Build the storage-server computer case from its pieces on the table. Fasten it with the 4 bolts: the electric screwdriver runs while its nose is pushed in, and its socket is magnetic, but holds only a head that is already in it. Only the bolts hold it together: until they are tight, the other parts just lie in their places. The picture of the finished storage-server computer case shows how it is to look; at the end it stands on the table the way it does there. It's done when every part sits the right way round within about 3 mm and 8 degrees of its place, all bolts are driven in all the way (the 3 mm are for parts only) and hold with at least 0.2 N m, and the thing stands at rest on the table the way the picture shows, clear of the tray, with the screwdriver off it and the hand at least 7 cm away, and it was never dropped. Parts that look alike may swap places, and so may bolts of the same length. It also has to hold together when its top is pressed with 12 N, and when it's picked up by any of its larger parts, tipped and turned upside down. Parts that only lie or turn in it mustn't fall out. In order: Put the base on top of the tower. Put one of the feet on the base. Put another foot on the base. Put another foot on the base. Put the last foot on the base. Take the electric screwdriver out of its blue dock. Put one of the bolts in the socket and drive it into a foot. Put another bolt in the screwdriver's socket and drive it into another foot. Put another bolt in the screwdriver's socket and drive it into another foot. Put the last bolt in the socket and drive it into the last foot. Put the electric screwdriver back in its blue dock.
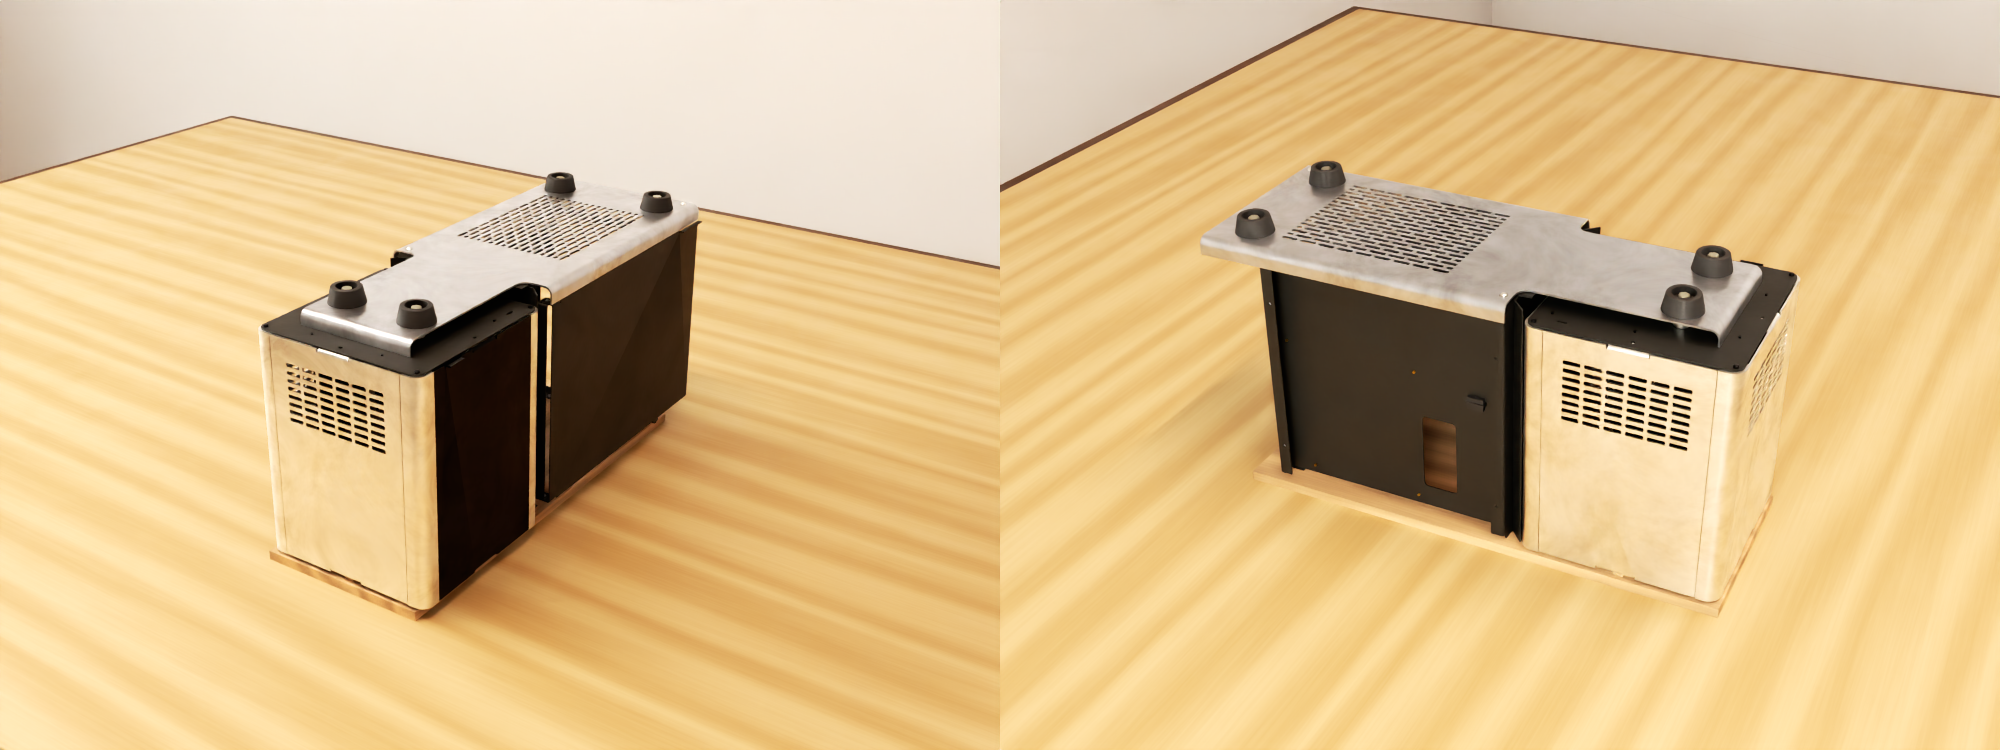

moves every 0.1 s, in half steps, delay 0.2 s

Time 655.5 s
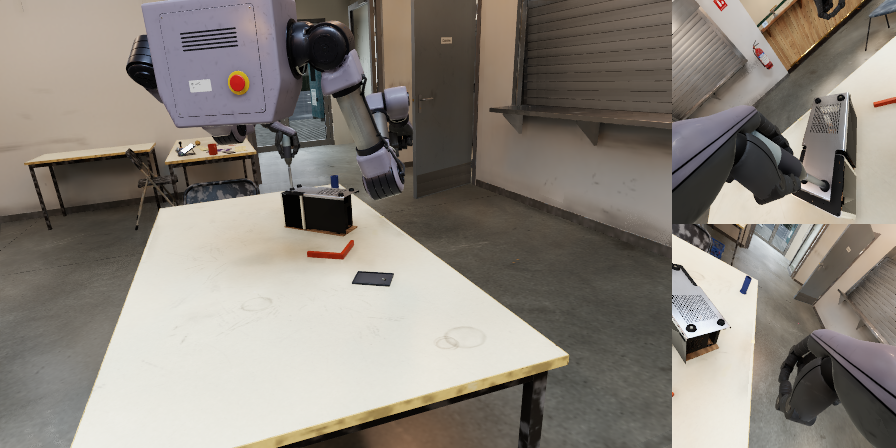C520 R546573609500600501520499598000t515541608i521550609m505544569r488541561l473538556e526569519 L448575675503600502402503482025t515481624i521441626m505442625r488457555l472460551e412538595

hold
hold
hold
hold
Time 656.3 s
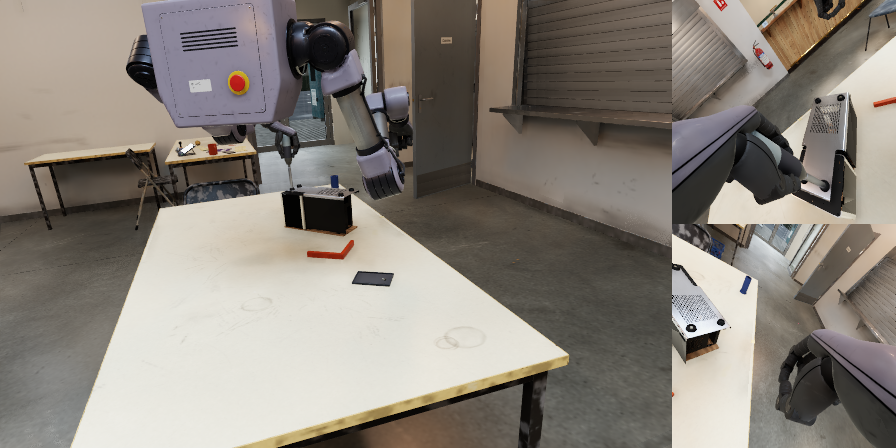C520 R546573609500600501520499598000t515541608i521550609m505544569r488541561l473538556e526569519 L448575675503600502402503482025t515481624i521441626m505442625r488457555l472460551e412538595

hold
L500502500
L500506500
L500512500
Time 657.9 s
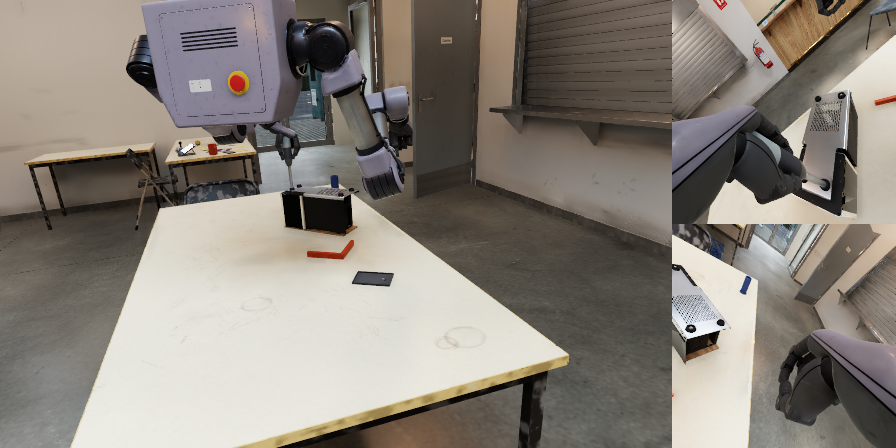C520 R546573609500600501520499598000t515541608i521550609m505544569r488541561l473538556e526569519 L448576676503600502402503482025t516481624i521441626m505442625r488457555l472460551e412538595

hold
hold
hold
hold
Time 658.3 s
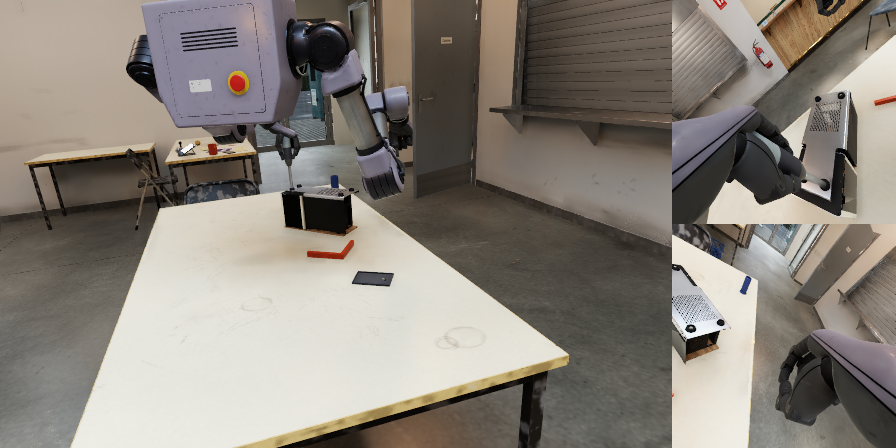C520 R546573609500600501520499598000t515541608i521550609m505544569r488541561l473538556e526569519 L448577676503600502402503482025t515482624i521441626m505442625r488457555l472460551e412538595

hold
hold
hold
L499520494t502460486i498521491m500514493
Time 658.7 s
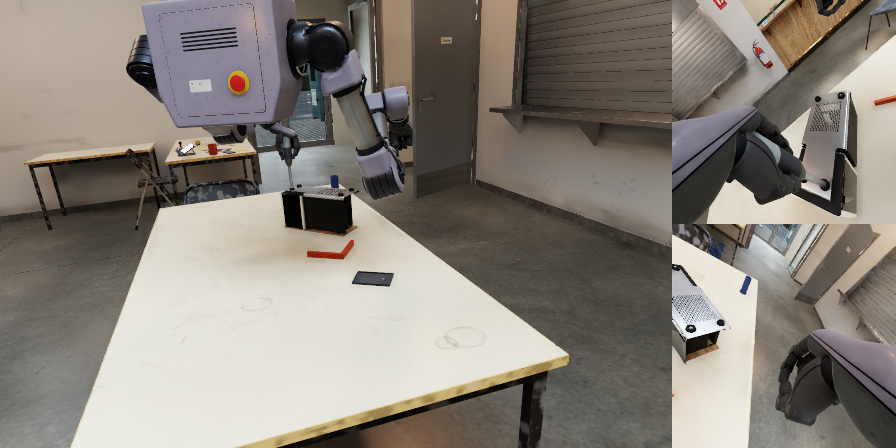C520 R546573609500600501520499598000t515541608i521550609m505544569r488541561l473538556e526569519 L448577676503600502402503482025t515482624i521441626m505442625r488457555l472460551e412538595

Lt500482497i499509497m500506498
Lt500501500i500499500m500500501
Lm500499500
Li500499500
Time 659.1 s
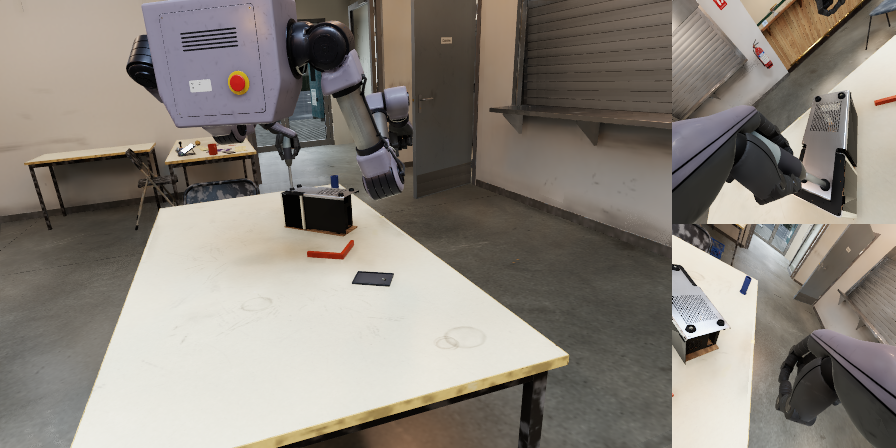C520 R546573609500600501520499598000t515541608i521550609m505544569r488541561l473538556e526569519 L448577676503600502402503482026t515483625i521441626m505442625r488457555l472460551e412538595

Lt500499500i500499500m500499499
Lt500501500i500498500m500498500
Lt500502500i501493500m500492500r500501502l500501502
Li501489500m500487500r500503504l500501504
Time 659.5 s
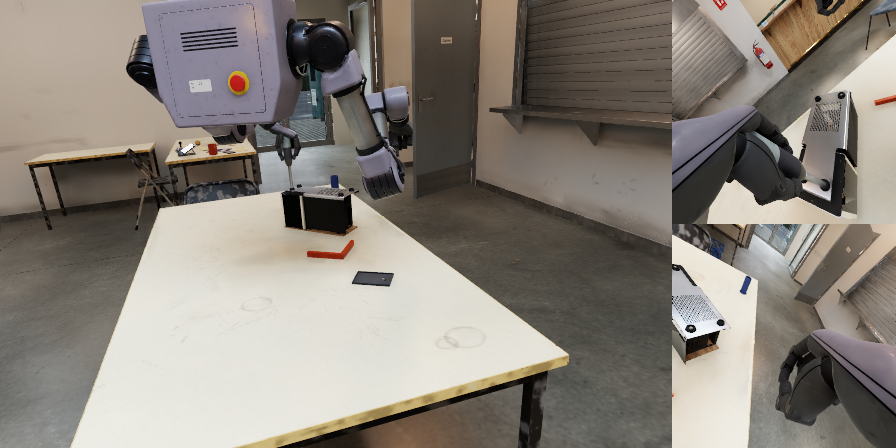C520 R546573609500600501520499598000t515541608i521550609m505544569r488541561l473538556e526569519 L449577676503600502402503482030t515485625i522439626m505440625r488457555l472460551e412538595

Lt500499500m500490500r500501507l501502505
Lt500497500r500501507l500502505
L499516494496500500500t499495500r500500510l500501504
L499516491495500499500t499495500r500501508l500500503
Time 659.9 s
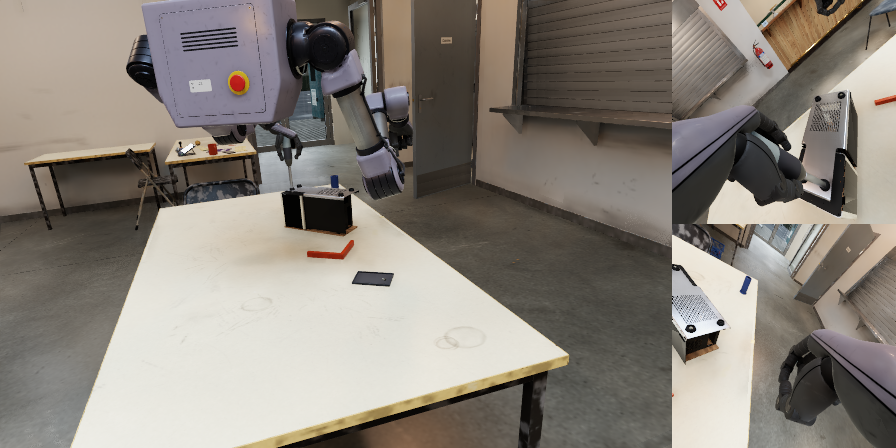C520 R546573609500600501520499598000t515541608i521550609m505544569r488541561l473538556e526569519 L449577676503600502402503482043t515486624i523429626m505428625r489459561l473462555e412538595

L498516492495500499500r500500507
L499516494i500503500m500501500r500500502l500500501
L499516494497500499500t501497500i499506500m500505500r500500497
Lt501498500i499507500
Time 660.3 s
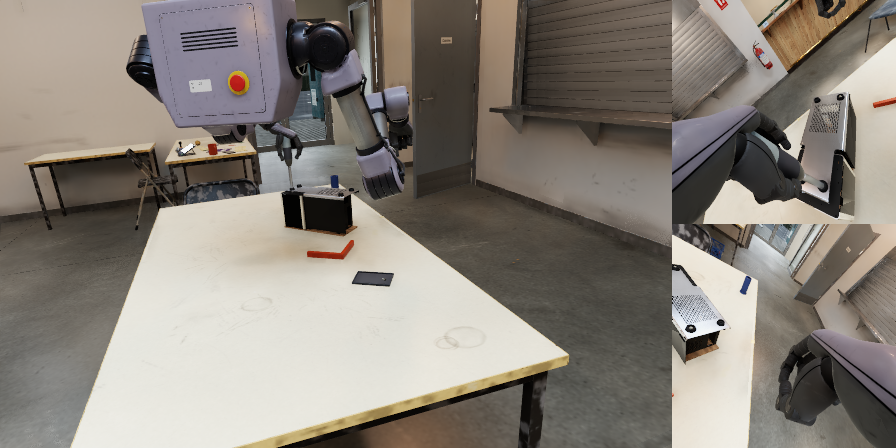C520 R546573609500600501520499598000t515541608i521550609m505544569r488541561l473538556e526569519 L449577676503600500402503482041t514484625i523428626m505428625r489460570l473462559e412538595

L499516494i499507500m500505500r500500497
Li499507500m500505500
Li499507500m500505500r500500499
Li499507500m500505500
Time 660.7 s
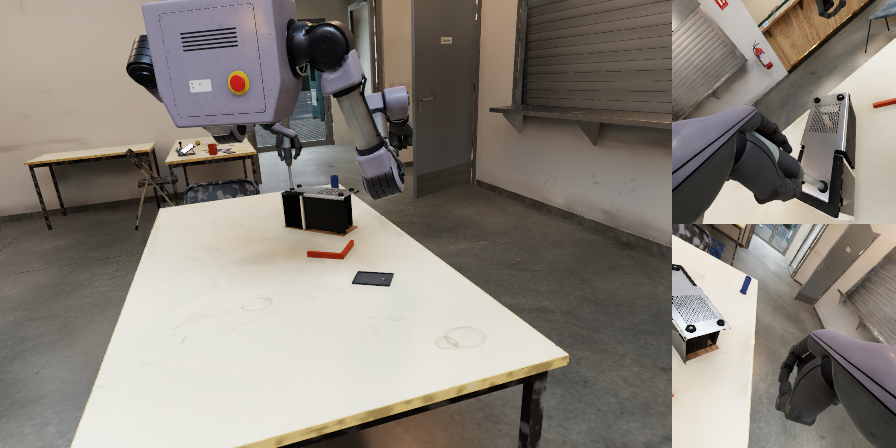C520 R546573609500600501520499598000t515541608i521550609m505544569r488541561l473538556e526569519 L449577676503600500402503482035t515485625i522436626m505434625r489460567l473463559e412538595

Li499507500m500506500
Li500502499m500506500
Lm500506500
Lt501483497i499511496m500506497r500500499
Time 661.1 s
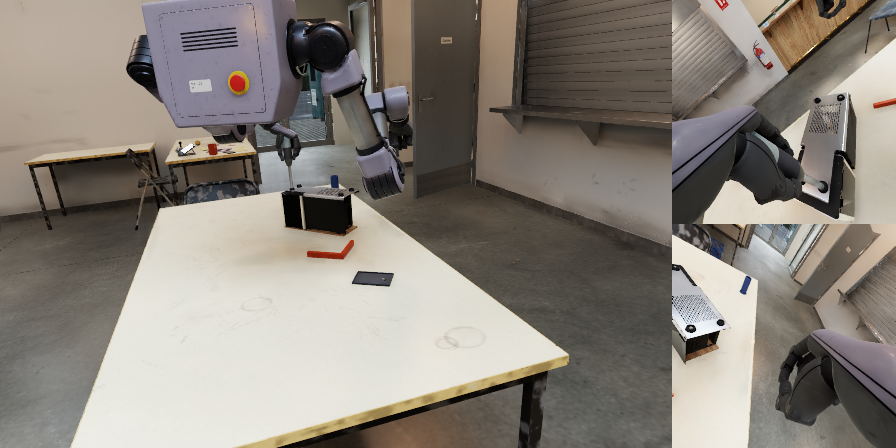C520 R546573609500600501520499598000t515541608i521550609m505544569r488541561l473538556e526569519 L449577676504600500402504482029t514485625i521442627m505440626r489460567l473463559e412538595

Lt503467492i498520493m500512493r500500497l500500498
Lt505454483i498526489m500519488
Lt505454483i498526488r500500497l500500497
Lr500500497
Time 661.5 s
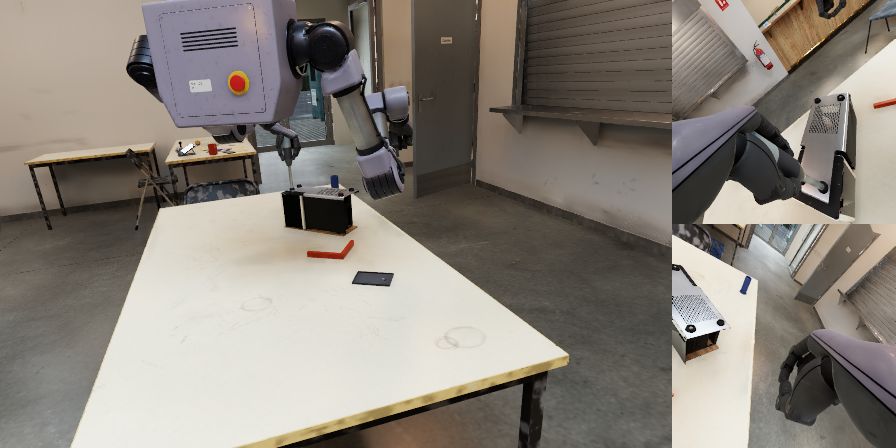C520 R546573609500600501520499598000t515541608i521550609m505544569r488541561l473538556e526569519 L449577676504600500402504482026t514483624i521443626m505442626r489460566l473462559e412538595

Ll500500498
Lr500500497l500500498
Ll500500498
Lr500500497l500499498
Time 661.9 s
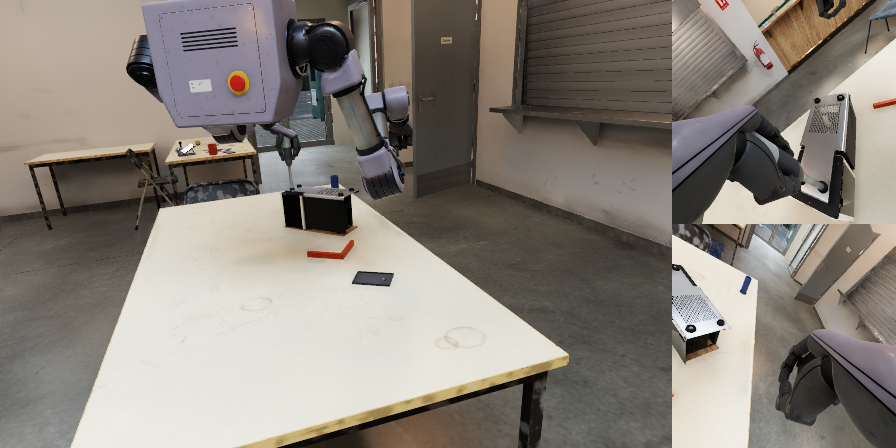C520 R546573609500600501520499598000t515541608i521550609m505544569r488541561l473538556e526569519 L449577675504600500402504482025t514482624i521443626m505442625r489459563l473462556e412538595

Ll500499498
Lr500500497l500499498
Ll500499498
Lr500500497
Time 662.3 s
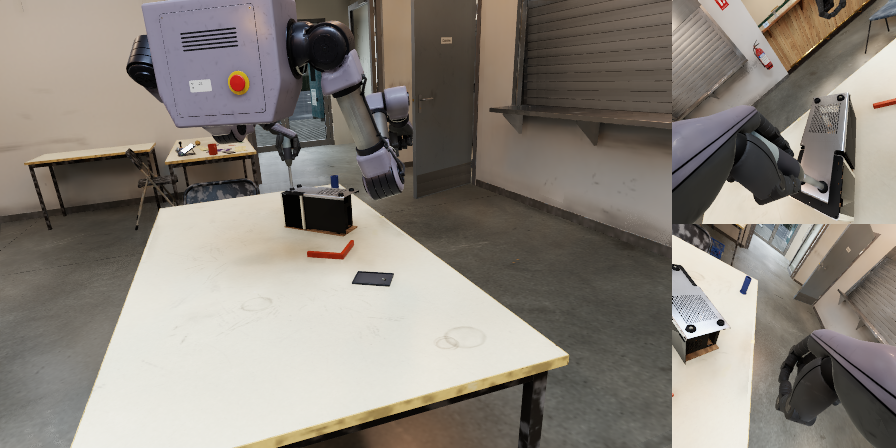C520 R546573609500600501520499598000t515541608i521550609m505544569r488541561l473538556e526569519 L449577675504600500402504482025t514482624i521443626m505442625r489459562l473462553e412538595

Ll500499499
Ll500499499
Lr500499497
hold
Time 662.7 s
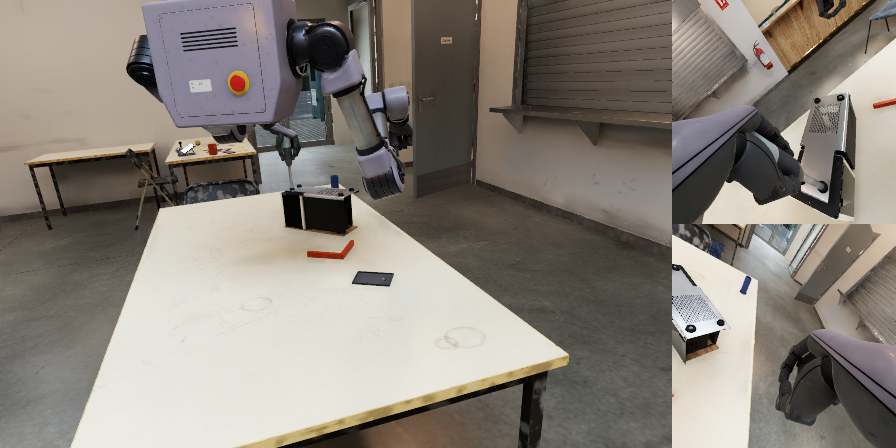C520 R546573609500600501520499598000t515541608i521550609m505544569r488541561l473538556e526569519 L449577675504600500402504482025t514482624i521443626m505442625r488459560l472460551e412537595

hold
Lt506455482r500499497
hold
hold
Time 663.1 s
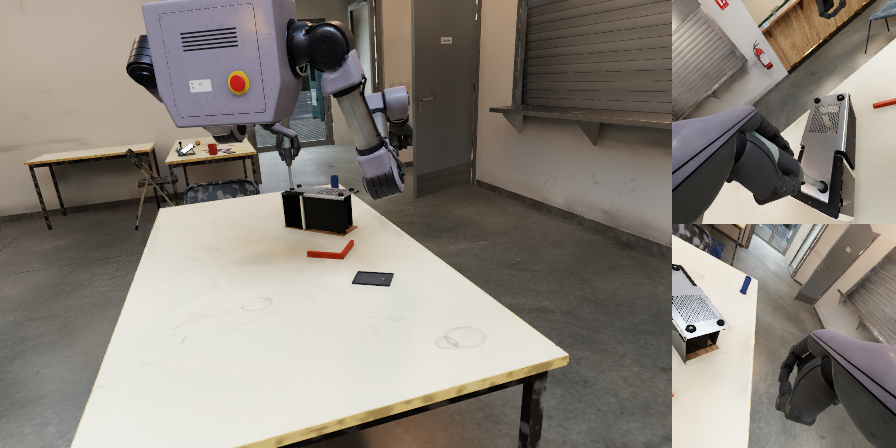C520 R546573609500600501520499598000t515541608i521550609m505544569r488541561l473538556e526569519 L449577675504600500402504482025t514482624i521443626m505442625r488458558l472460550e412537595

hold
hold
hold
hold
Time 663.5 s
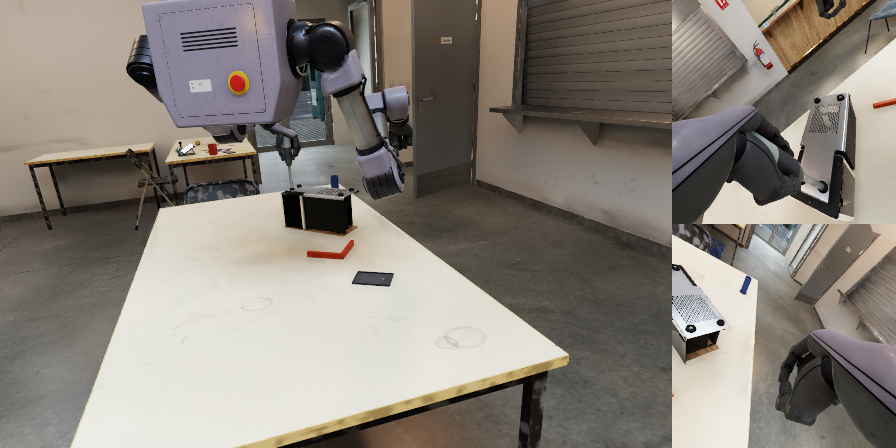C520 R546573609500600501520499598000t515541608i521550609m505544569r488541561l473538556e526569519 L449577675504600500402503482025t514482624i521443626m505442625r488457556l472460550e412537595

hold
hold
hold
hold
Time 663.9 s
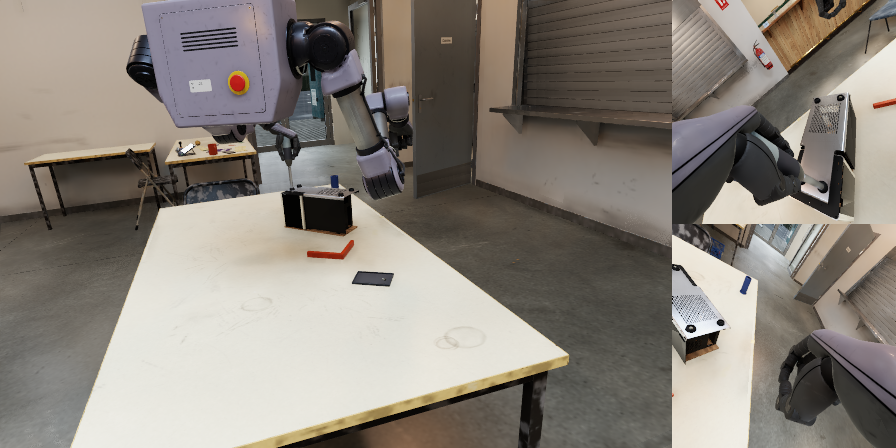C520 R546573609500600501520499598000t515541608i521550609m505544569r488541561l473538556e526569519 L449577675504600500402503482025t514482624i521443626m505442625r488457556l472460550e412537595

hold
hold
hold
hold
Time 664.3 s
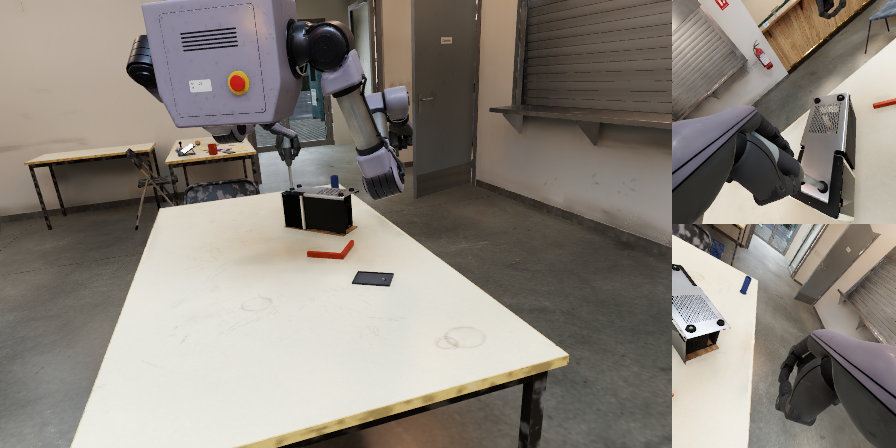C520 R546573609500600501520499598000t515541608i521550609m505544569r488541561l473538556e526569519 L449577675504600500402503482025t514482624i521443626m505442625r488457556l472460550e412537595

hold
hold
hold
hold
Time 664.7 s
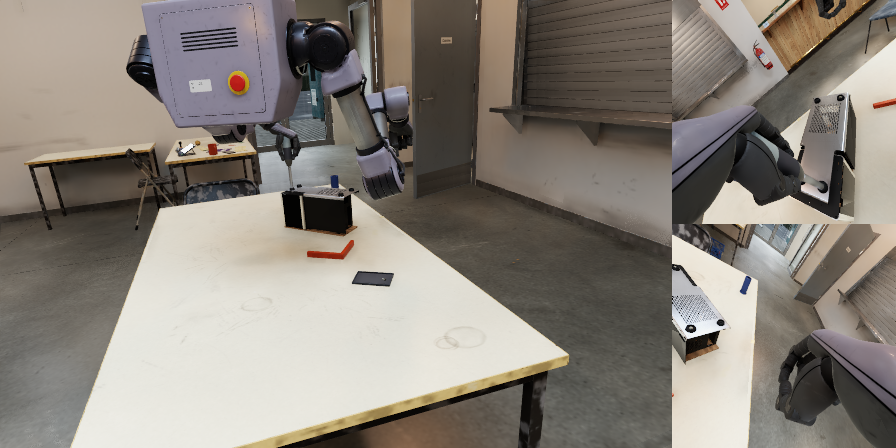C520 R546573609500600501520499598000t515541608i521550609m505544569r488541561l473538556e526569519 L449577675504600500402503482025t514482624i521443626m505442625r488457556l472460550e412537595

hold
hold
hold
hold
